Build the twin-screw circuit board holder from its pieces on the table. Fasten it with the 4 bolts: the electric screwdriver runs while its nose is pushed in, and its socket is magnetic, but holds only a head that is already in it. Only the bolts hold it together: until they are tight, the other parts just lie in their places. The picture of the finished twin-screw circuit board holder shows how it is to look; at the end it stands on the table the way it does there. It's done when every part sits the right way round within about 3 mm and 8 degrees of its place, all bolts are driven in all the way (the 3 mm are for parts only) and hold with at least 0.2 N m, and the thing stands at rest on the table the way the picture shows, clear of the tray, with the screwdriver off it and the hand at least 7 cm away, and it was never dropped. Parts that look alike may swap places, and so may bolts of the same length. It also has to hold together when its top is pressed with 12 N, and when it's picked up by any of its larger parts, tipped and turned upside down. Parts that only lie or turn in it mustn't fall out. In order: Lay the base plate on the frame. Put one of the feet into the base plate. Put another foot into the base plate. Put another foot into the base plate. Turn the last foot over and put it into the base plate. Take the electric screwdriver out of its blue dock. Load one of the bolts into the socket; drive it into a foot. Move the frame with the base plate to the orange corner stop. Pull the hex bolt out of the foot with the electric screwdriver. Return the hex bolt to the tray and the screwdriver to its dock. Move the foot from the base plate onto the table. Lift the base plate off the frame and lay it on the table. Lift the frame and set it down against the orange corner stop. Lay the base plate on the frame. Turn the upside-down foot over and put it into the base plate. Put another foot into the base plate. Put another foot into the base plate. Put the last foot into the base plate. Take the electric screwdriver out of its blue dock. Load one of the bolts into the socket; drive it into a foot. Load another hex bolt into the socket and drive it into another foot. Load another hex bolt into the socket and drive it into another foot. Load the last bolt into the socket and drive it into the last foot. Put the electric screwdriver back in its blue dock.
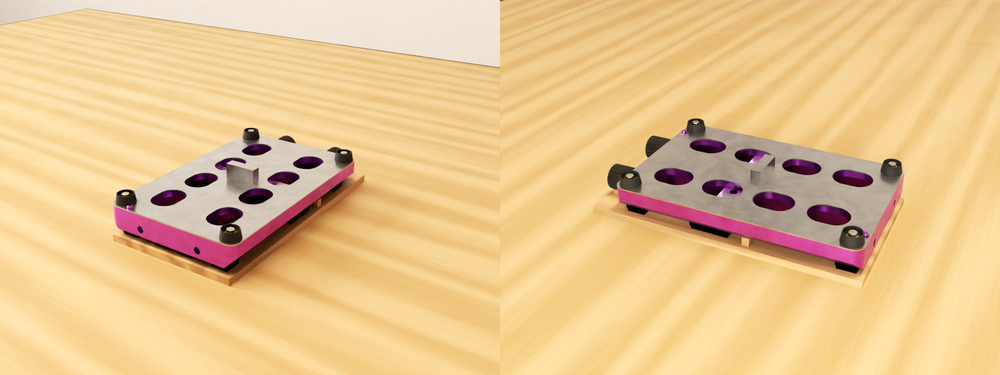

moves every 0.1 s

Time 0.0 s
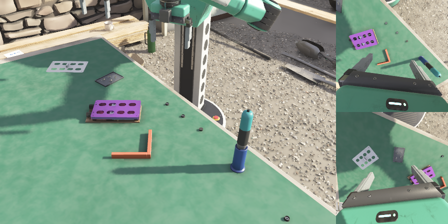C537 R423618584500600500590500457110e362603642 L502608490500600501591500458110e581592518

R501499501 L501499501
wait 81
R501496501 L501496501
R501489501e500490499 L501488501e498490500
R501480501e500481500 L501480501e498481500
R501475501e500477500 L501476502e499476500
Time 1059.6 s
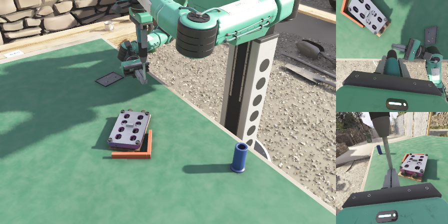C537 R477665525542516411410500457001e497666655 L476625525501600501457500590034e519580443

hold
hold
hold
hold
hold
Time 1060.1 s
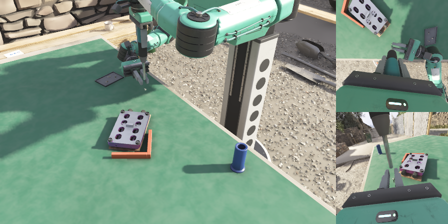C537 R477666525542517411410500457014e497666655 L476625525501600500457500590034e519580443

hold
hold
hold
hold
hold
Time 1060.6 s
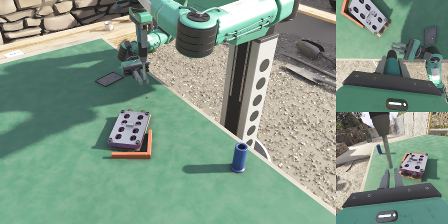C537 R477665525542517411410500457014e497666655 L476625525501600500457500590034e519580443

hold
hold
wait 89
R500499503 L502495499
R496498512 L503487499
R492499521504500503500 L506483494
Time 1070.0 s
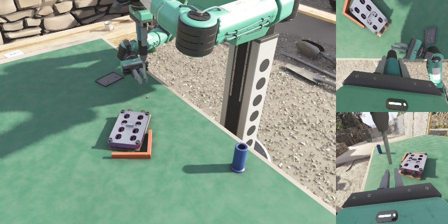C537 R475665528542517411410500457014e497665657 L476622524501600500457500590034e519579443

R492501526514500509500 L513487484
R495502523523499514500e462472522 L519494475
R498502516527498516500 L523498469
R499504510528498517500 L524500468
R500505508529498517500e459489481 L524500469
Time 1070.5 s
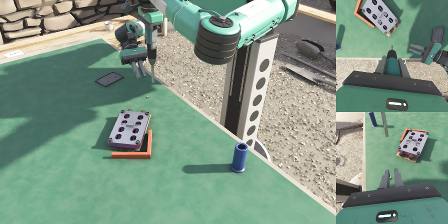C537 R473667537533563430411495454014e479653665 L486620510501600500457500590034e531579432

R501505507529497516495 L524500470
R501505507529497516500 L523501470
R501505507529497516500 L522503470
R501505507529497516500 L522503471
R501506507529496515500e466494447 L522502471
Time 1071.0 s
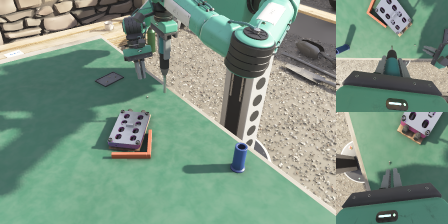C537 R472671541512596474415496447009e461651645 L498622495501600501457500590034e549581421

R502509506527497513500e465486451 L521501469
R501512505522497510500e469482461 L521501468
R500515503512498506500e479484480 L523500469
R500513502505499502500e487488495 L524500470
R501507502 L523500471
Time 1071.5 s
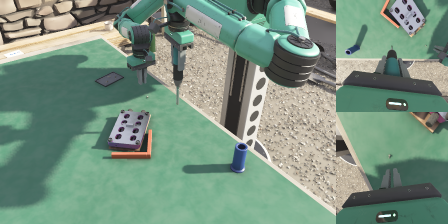C537 R472677543500600500417500444009e448644630 L509623478500600501457500590034e571582413

L522501471
L522501471e543498494
R501499501 L520500474
L515499480
L509499488
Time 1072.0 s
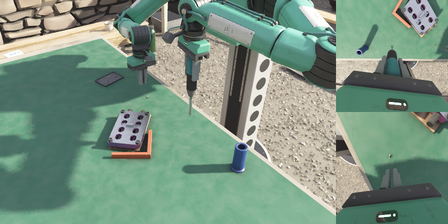C537 R473677543500600500417500444009e448644630 L519624464500600501457499590034e592582410

L504499495
hold
hold
hold
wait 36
R503502500500505500500e497497498
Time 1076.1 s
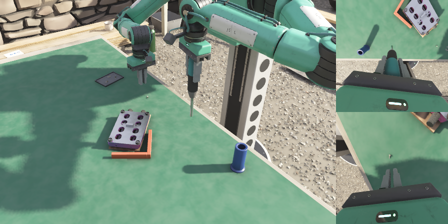C537 R472677543500600500417500444009e448644630 L519625464501600501457500590034e594582410

R506506499500512500500e495495497
R508511497500519501500e495495495
R511516496500524501500e500501494
R509517497499519500500
R505516499499510500500
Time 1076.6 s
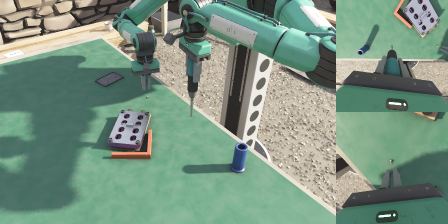C537 R476684541499600500404499472009e447644628 L519625463501600501457500590034e594582410

R501510501
R501504501
hold
hold
hold
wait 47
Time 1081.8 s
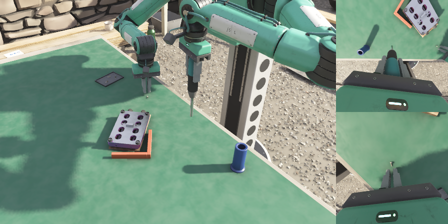C537 R477687541499600500403499474009e448645629 L519625464501600501457500590034e594582410

R501501499
R501502496
R502502495501500499500
R502502496
R501502498
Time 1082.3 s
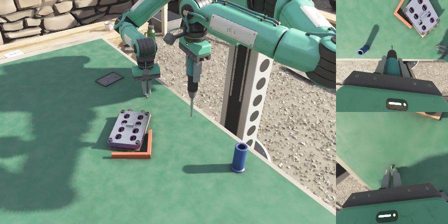C537 R477688539500600501403500475009e449646626 L519625463501600501457500590034e594582410

R501503498
R501504500
R501504501
R500504502
R500504501
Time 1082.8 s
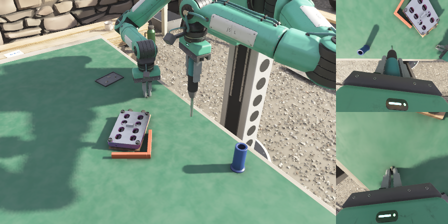C537 R477691538500600501403500474009e449646626 L519625464501600501457500590034e594582410

R500504501
R501503500
R501499501
hold
hold
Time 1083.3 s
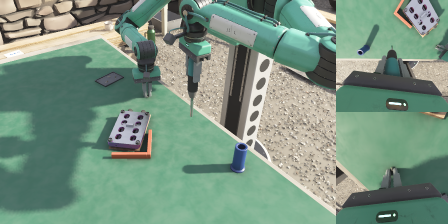C537 R478691538500600501403500474009e450646626 L519625463501600501457500590034e594582410

hold
hold
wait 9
R500500500500500500491
hold
hold
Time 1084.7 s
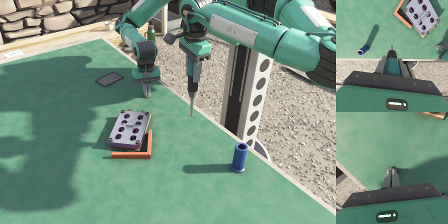C537 R477691538500600501403500475002e449646626 L519625464501600501457500590034e594582410

hold
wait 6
R501496501 L498498504
R501488502499500500500 L494497510
R499480502494499498500 L487496519
R497475500484497493500 L479495530
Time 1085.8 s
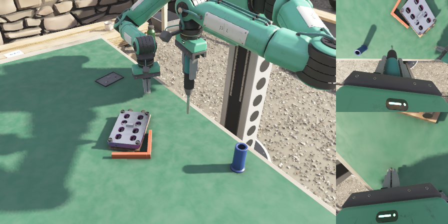C537 R477685538502600495404501473002e449645628 L515624469501600501457500590034e588582410

R497476499475496488500 L473494538
R497480498470496486500 L470493542
R497485496468496487500 L470492543e442495515
R497488495467496487500e517483556 L472493543
R497489494467497487500 L473494542e447495521
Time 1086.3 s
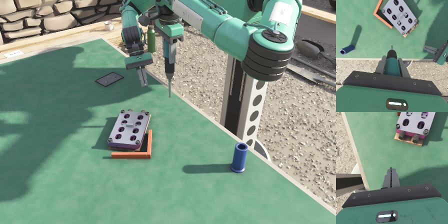C537 R476677536527580446407507463002e453635656 L500622490501600500457500590034e558581417

R498490493467497488500e516492538 L472497541
R497486492466498489500 L470494540e452493526
R498489491466498488500e525515518 L473497541
R497486488468499489500 L474493541
R501488483472500491500 L476494542
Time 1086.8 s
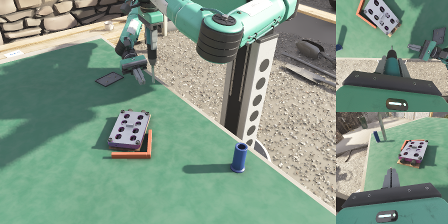C537 R474670531542531415410502457002e465638669 L484620512501600500457500590034e532577431

R505493481480501494500 L479500539
R507495483490501497500 L480502534
R507497489 L485506525
R504499494 L493510513
L499509503
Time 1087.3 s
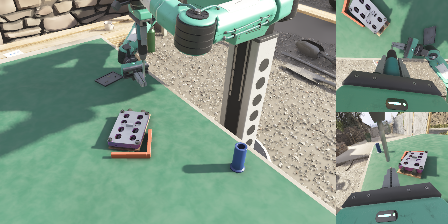C537 R476669525542517411410500457002e473649664 L476623525501600500457500590034e519579444

L502505499
L502500499
L502498500
hold
hold
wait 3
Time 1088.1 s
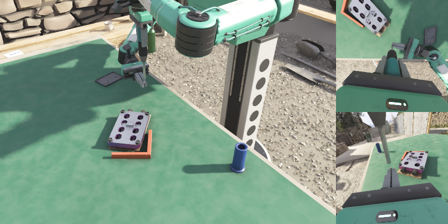C537 R476669525542517411410500457002e473649664 L476624525501600500457500590034e519580444

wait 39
R502497501
R502496501
R502495502
R502495502
R501494501
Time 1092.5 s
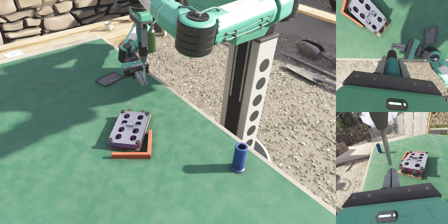C537 R476667526542517411410500457002e472648665 L476624525501600500457500590034e519580444

R500494501
R500494500
R501494500
R502494500
R501500500
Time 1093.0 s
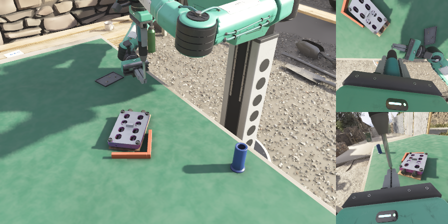C537 R476665526542518411410501457002e471646666 L476624525501600500457500590034e519579444

R501501499
hold
R502499500
hold
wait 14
R502498499
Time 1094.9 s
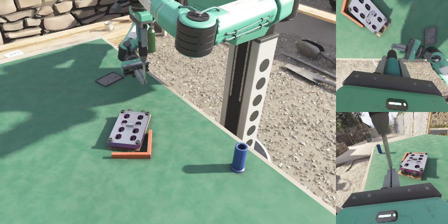C537 R476666526542517411410500457002e472647665 L476624525501600500457500590034e519580444

R502497498
hold
R501498498
R502498498499500500500
hold
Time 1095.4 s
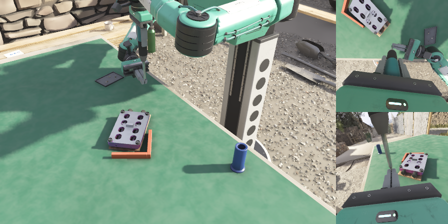C537 R476665525542517411410500457002e471647665 L476624525501600500457500590034e519579444

R502498499
R502498498
hold
hold
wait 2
R502499499
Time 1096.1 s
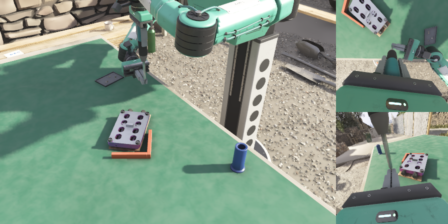C537 R477665525542517411410500457002e471647664 L476624525501600500457501590034e519579444

hold
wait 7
R501498500
R500499501
hold
R500499501
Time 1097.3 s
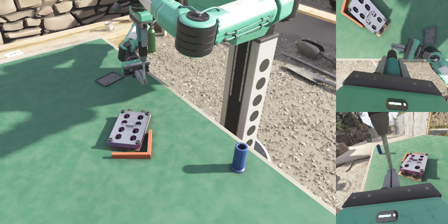C537 R477665525542517411410500457002e471648664 L476624525500600500457500590034e519580444

R500499501
R500499502
R500499503
hold
R500499502
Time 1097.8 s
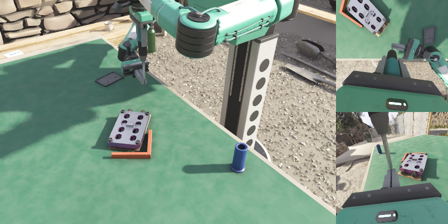C537 R476665525542517411410500457002e472647665 L476624525500600502457499590034e519580443

R500498502
R500498502
hold
hold
hold
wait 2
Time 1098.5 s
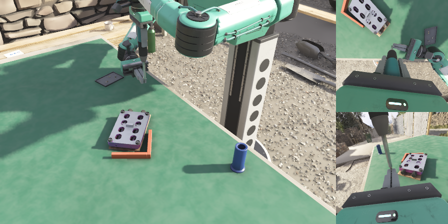C537 R476665526542517411410500457002e472647666 L476624525501600500457500590034e519580444

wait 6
R501500500
R501502500
R501504499
R502505498
R502504497
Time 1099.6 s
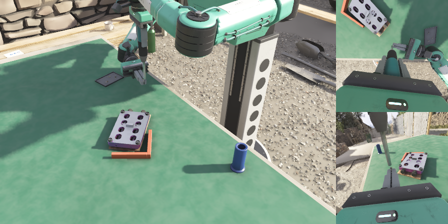C537 R476667526542517411410500457002e473648665 L476624525501600500457500590034e519580444

R502502498
hold
hold
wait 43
R501498500
R501496501
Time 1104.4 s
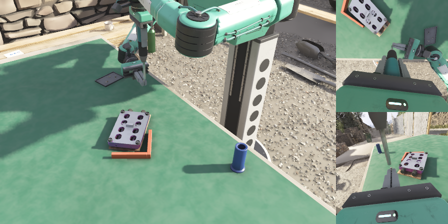C537 R476667525542517411410500457002e473648665 L476624525501600500457500590034e519580444

R501494501
R501493500
R501493500
R501494500
R501500500
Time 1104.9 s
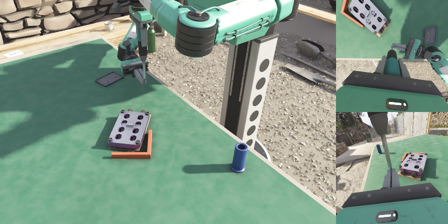C537 R476665526542517411410500457002e471647665 L476624525501600500457500590034e519579444

hold
hold
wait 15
R502498500
R502497500
R502497499
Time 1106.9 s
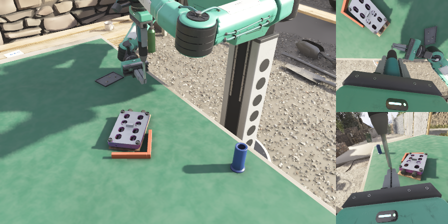C537 R476665526542517411410500457002e472647665 L476624525501600500457500590034e519580444

R503498498
hold
R503499498
R502498498
R502498498
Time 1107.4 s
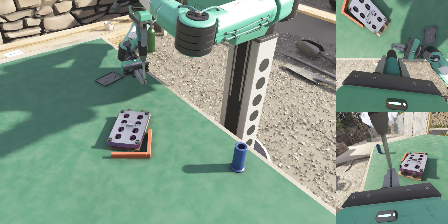C537 R476665525542517411410500457002e472647665 L476624525501600500457500590034e519579444

hold
R502498499
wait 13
R501498500
R501498501
hold
R501499501
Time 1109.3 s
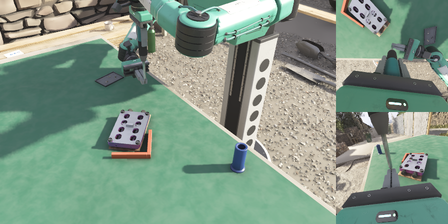C537 R477665525542517411410500457002e471647665 L476624525501600500457500590034e519580444

R501499502
hold
R501499502
R500498502
R500498502
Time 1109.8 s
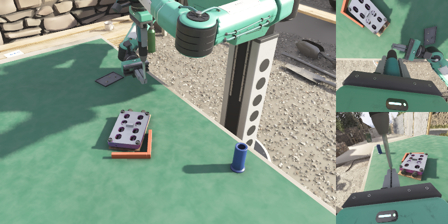C537 R476665526542517411410500457002e472647665 L476624525501600501457500590034e519580444

hold
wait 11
R501499499
R502498498
R502498498
R502498498
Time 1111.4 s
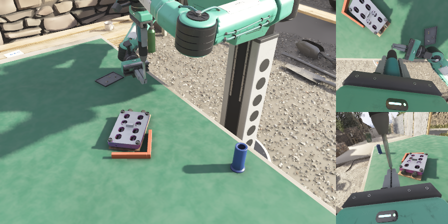C537 R476665526542517411410500457002e472647665 L476624525501600500457501590034e519579444

R502498498
R502498498
hold
R502498498
R502498498
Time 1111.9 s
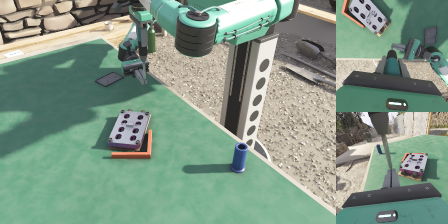C537 R477665525542517411410500457002e471647665 L476624525501600500457501590034e519579444

R502498498
hold
R502498499
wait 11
R501498499
hold
R502498498
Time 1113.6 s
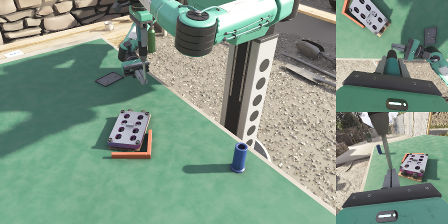C537 R477665524542517411410500457002e471648664 L476624525501600499457501590034e519579444

hold
hold
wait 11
R501498500
R501498501
R500498502
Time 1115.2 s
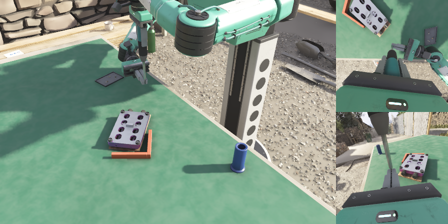C537 R477665524542517411410500457002e471648664 L476624525501600499457501590034e518579444

R500498502
R500498502
R501498502
R500499502
R500499503
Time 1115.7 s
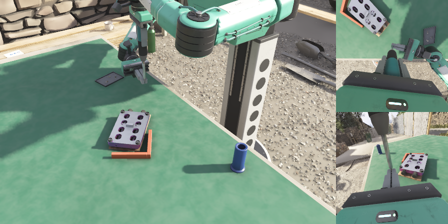C537 R476665525542517411410500457002e471647665 L476624525500600501457499590034e519580443

hold
R500498502
R500498501
hold
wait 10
R502499499
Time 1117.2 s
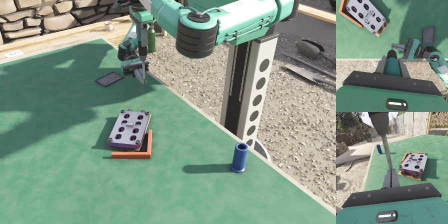C537 R476665526542517411410500457002e471647665 L476624525500600502457498590034e519580443

R502499498
hold
R501498500
R502496500
R501495500
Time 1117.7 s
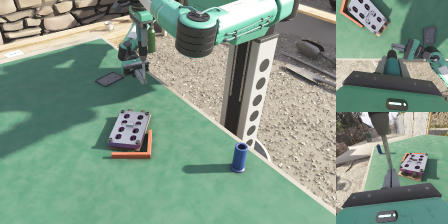C537 R477665525542517411410500457002e471647665 L476624525500600501457499590034e519580443

R501494500
R501494500
R501495500
hold
hold
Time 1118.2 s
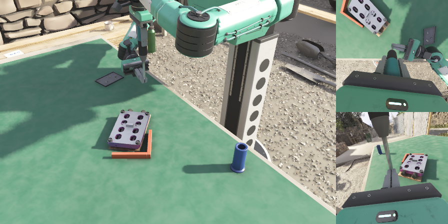C537 R476664525542517411410500457002e471647665 L476623525500600501457499590034e519580443

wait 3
R501500501
R502501501
R502501501
hold
hold
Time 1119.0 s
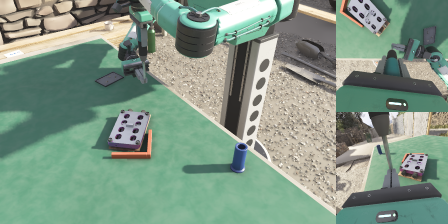C537 R477665525542517411410500457002e471647665 L476624525500600501457499590034e519580443

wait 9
R501500500
R501502500
hold
R501501501
hold
hold
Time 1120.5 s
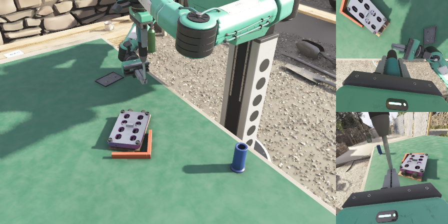C537 R477665525542516411410500457002e472648665 L476624525500600501457499590034e519580443

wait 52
R501500500
R501499499
R501498498
R502498498
hold
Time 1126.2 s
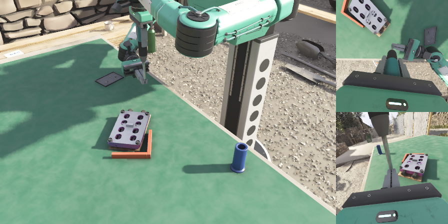C537 R477665525542517411410500457002e471648664 L476624525501600500457500590034e519580444

hold
R501499500
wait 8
R501500500500500500514
R501500500500500500512
hold
hold
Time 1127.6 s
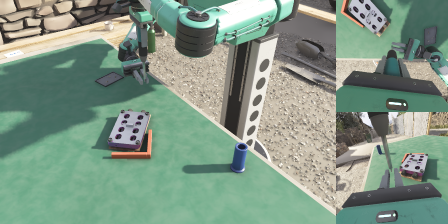C537 R477665525542517411410500457014e472648664 L476624525501600500457500590034e519580444

hold
hold
hold
hold
hold
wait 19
